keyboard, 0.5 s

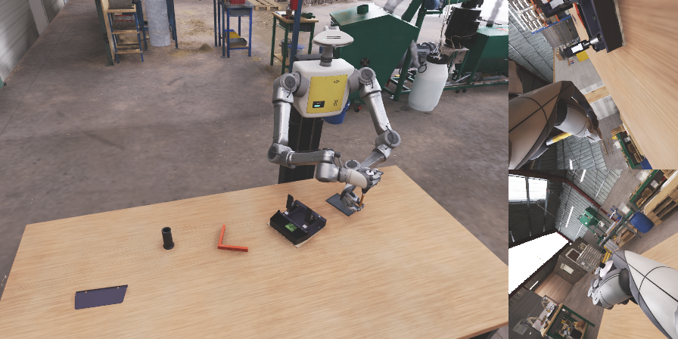R 564 809 1131, 91 -2 41, 41 -2 -91, 0, tips 22 62 116, 22 39 76, 6 37 75, -10 34 69. L 504 995 1098, 44 24 -86, 89 3 46, 0, tips 19 -45 122, 20 -56 123, 7 -48 69, -11 -46 61. Base. Camera 1892, 2 58 81, 100 -4 0

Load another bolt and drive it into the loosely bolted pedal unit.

L> r6 w2
